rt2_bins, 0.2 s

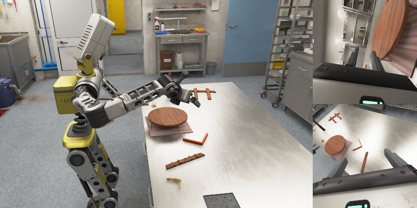R 526 -291 437, 54 54 -64, 71 -71 0, 110. L 381 363 151, 95 -30 -4, -4 2 -100, 36. Base. Camera 276 -1348 926, 9 90 -42, 99 -11 -1

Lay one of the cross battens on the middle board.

0 128 128 128 128 128 128 0 128 128 128 128 128 128 172 156 128 128
